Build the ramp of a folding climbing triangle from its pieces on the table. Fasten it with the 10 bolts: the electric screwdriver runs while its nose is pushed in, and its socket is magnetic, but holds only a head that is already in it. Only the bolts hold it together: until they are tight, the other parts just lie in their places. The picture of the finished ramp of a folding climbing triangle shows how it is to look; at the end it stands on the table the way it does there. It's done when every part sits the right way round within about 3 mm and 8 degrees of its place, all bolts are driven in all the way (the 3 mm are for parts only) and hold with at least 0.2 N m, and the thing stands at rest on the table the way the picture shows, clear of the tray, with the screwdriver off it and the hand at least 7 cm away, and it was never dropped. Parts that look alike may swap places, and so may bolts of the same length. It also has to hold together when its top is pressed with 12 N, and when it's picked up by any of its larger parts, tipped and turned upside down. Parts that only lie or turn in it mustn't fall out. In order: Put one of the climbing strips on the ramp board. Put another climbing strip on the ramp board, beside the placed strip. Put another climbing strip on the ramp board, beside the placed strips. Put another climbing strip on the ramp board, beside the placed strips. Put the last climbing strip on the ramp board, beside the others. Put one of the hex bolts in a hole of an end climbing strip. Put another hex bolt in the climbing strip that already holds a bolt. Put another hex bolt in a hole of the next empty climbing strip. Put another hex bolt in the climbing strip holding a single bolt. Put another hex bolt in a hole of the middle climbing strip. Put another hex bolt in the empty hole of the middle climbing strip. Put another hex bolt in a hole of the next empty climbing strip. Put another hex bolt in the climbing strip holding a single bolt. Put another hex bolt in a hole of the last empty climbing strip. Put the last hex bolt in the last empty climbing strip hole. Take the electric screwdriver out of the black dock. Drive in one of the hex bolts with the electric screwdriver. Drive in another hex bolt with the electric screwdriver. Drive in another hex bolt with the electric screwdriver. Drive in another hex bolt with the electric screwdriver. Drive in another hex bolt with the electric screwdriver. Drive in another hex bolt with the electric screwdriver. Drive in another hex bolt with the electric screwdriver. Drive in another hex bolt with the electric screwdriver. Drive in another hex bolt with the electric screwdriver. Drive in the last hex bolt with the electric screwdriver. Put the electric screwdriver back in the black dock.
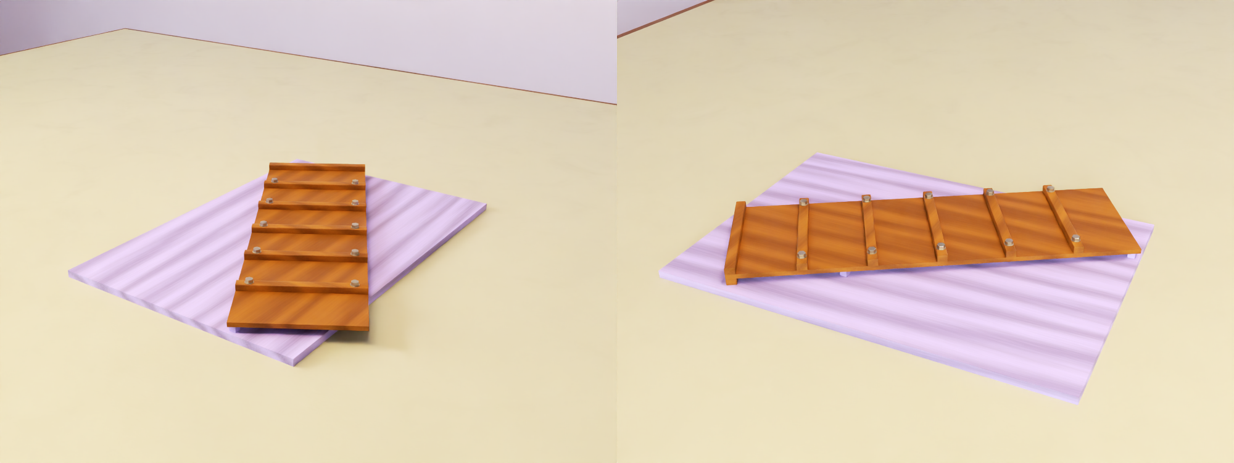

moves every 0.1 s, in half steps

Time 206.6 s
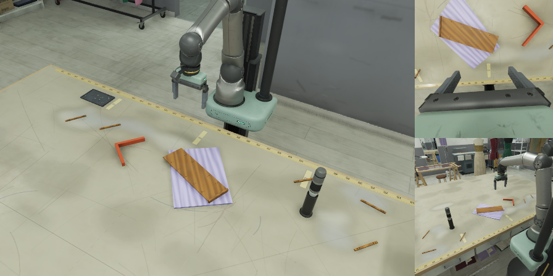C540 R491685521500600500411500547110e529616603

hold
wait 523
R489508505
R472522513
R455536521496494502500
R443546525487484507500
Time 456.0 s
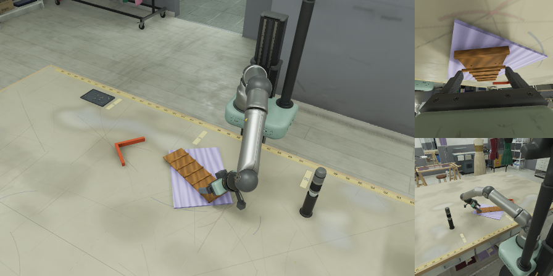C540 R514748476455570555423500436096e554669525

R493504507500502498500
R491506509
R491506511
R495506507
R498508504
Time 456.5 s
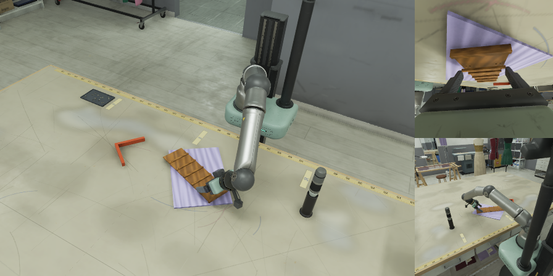C540 R512749478456571555422501437096e553668526

R500508500
R500506500
R500506500
R500506500
hold
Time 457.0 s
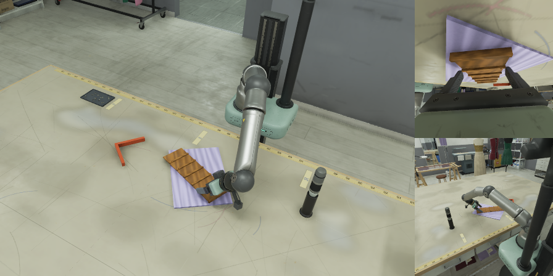C540 R512750478456571555422500437096e553669526

R500504500
hold
hold
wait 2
R500502500502500500514
hold
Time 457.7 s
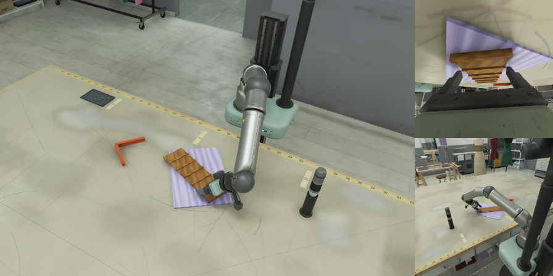C540 R512751478456570556422501437110e553670526

hold
hold
hold
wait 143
R498488502
R493466505
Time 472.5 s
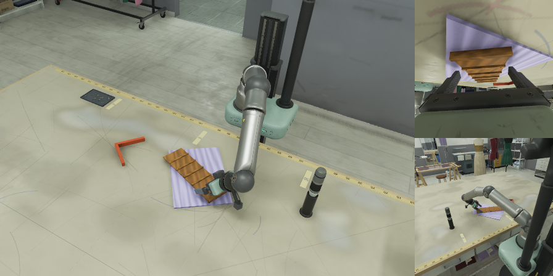C540 R512749478456570556422501437110e553669526

R485450522500504500460
R472448551500508500460
R463456574502514500460
R457470586502518500460
R455486589502520502460
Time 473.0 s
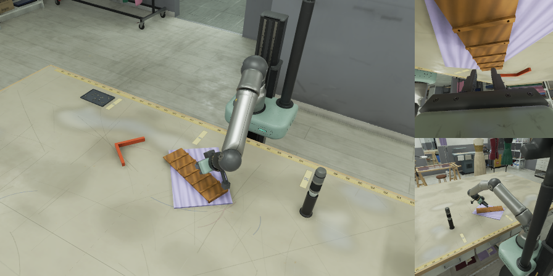C540 R503738496462570561416501446021e549654535

R452492595504520502500
R454498593504520500500
R453500589502520500500
R451500587502520502500
R453498585502520502500
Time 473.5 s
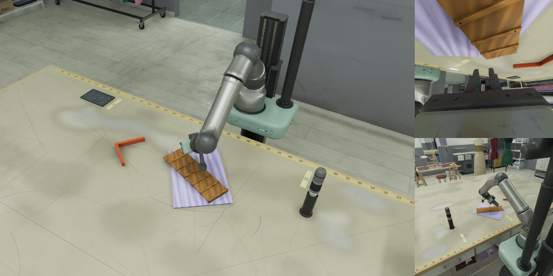C540 R490737521473568569407500463022e542645544

R453498587504520500500
R453498587504520500500
R451498585502520500500
R451498585502518500500
R453500589504518500500
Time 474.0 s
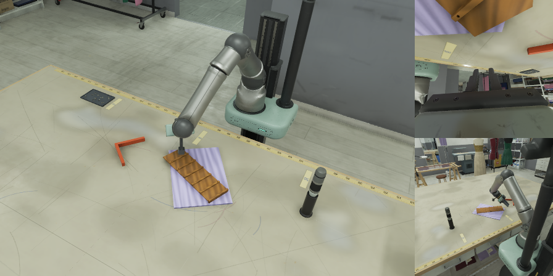C540 R477737545486566574402501481022e534641551

R455500591504520500500
R455502589502520502500
R457504586502516502500
R463508574502512500500
R471516553502508500500
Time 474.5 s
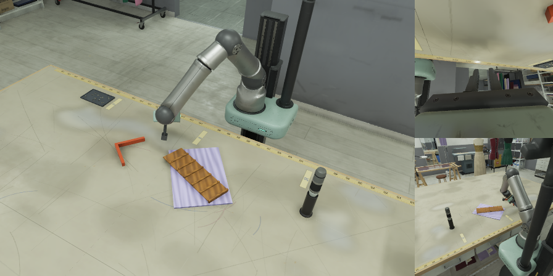C540 R465739567497564577400500496022e525640557

R482518532500504500500
hold
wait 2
R500500500
hold
B500499500
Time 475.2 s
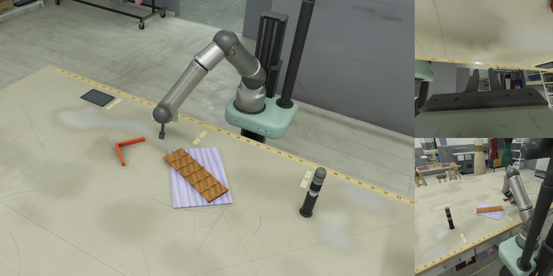C540 R464740570498564577400500497022e523641558

B500494500
B500486500
B500476500
B500466500
B500457500
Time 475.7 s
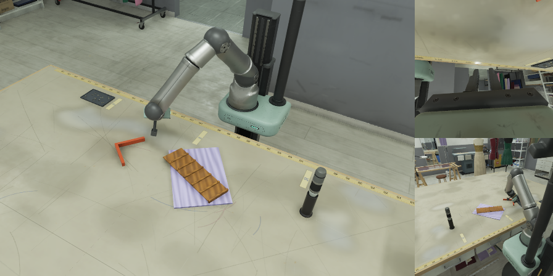C540 R453740575498564577400500497022e514641562

B499450500
B499445501
B500440501
B500436500
B499433500
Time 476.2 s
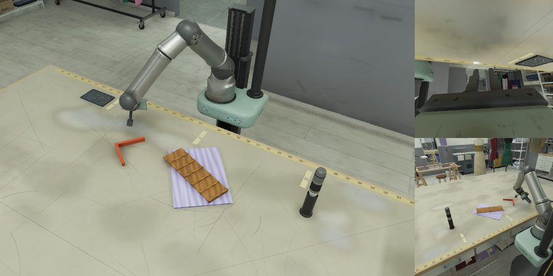C540 R424740591498564577400500497022e487641577

B499433500
B500433500
B500435500
B499439501
B499443501
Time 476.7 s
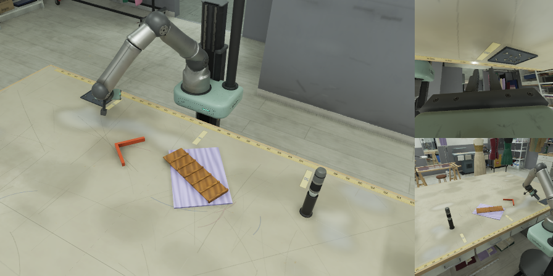C540 R393740608498564577400500497022e455641594

B500449500
B500456500
B499464500
B499472500
B500482500
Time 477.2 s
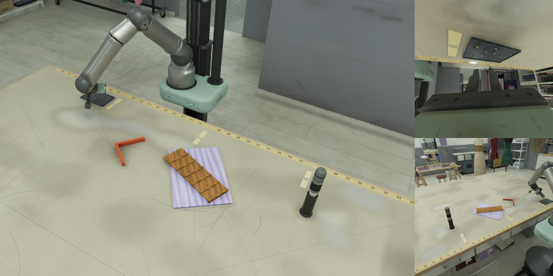C540 R375740618498564577400501497022e435641605

B500492500
hold
hold
hold
hold
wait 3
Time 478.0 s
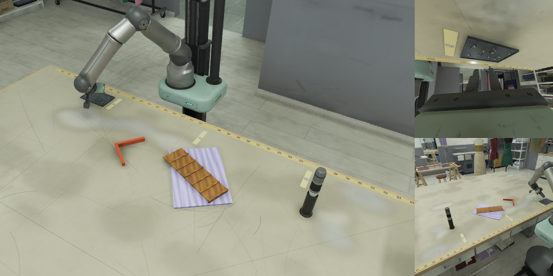C540 R374740618498564577400500497022e433641606

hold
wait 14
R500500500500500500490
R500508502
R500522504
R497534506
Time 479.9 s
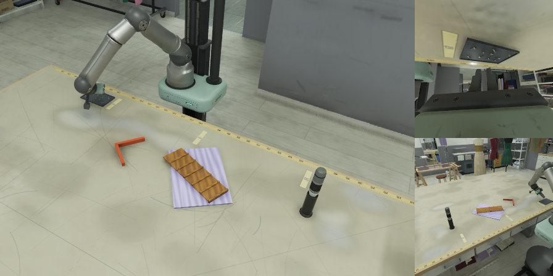C540 R374743618498564577400500497012e432642605

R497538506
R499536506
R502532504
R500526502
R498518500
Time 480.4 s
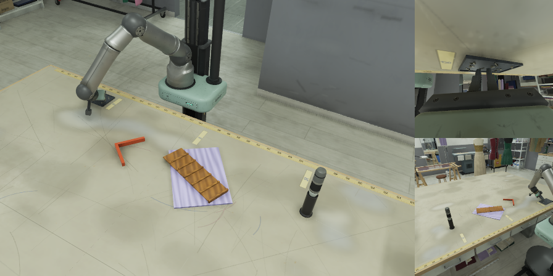C540 R374752620498564577400501497012e429647602

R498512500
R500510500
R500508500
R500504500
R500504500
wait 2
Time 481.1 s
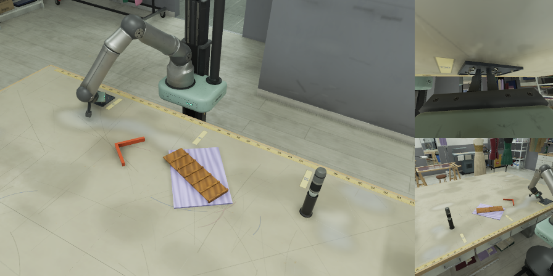C540 R373754620498564577400500497012e428649601

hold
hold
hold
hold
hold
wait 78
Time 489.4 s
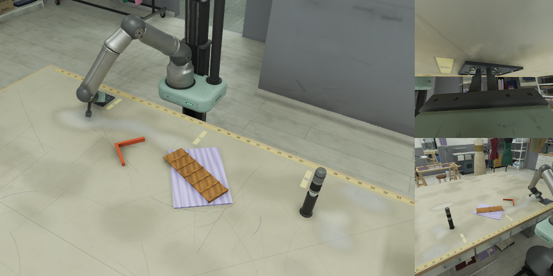C540 R373754620498564577400500497012e428649601

hold
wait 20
R500502500
R500484500
R500462500500494500510
R502452498500482500500
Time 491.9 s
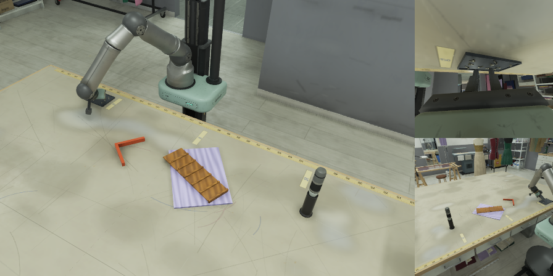C540 R373749620495564577400500493022e430646603

R502454496500472500500
R504458498500466500500
R508460499500464500500
R520468498500464500500
R531482498500464500500
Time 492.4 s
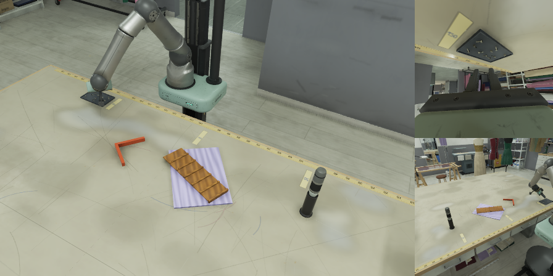C540 R377738619471564571408500461022e442633610

R529504495500464500500
R523524497500466500500
R514536498500474500500
R508538497500482500500
R502526498
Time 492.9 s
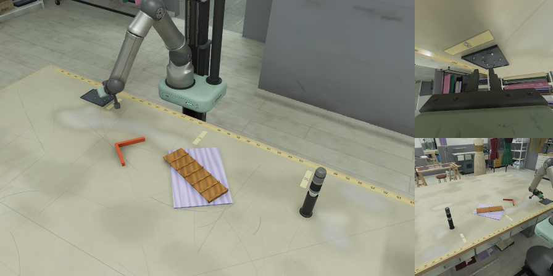C540 R381746618454564561420500440022e448631610

hold
R500500500500500500500
R500500500
hold
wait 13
R500500500500500500490
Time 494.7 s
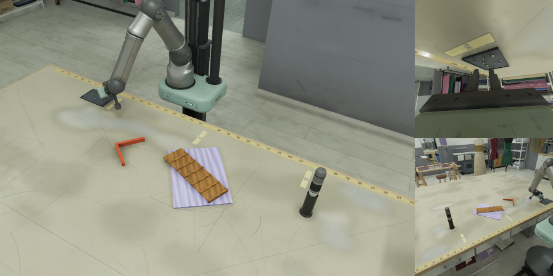C540 R381746619454564561420500440022e448632609

R498508502
R496520503500504500500
R494526503
R498524504500504500500
R500518504
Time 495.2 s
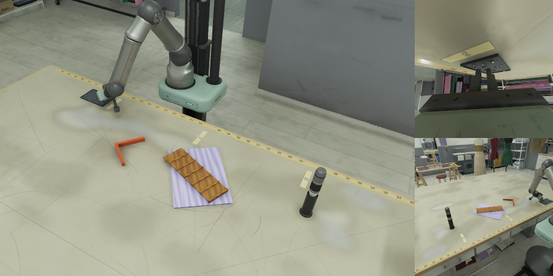C540 R380751619456564563419500442012e446635606

R500516502
R498512500
R500510498
R500508498
R500506500
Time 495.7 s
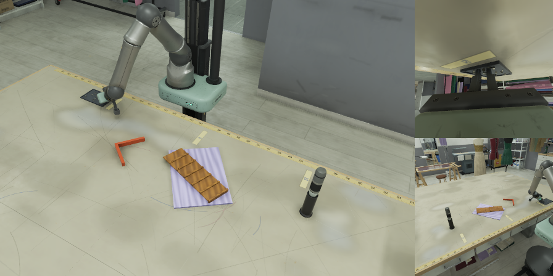C540 R380754620456564563418500442012e445637604

R500504500
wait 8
R500504500498500498488
hold
hold
R500504500500500500500
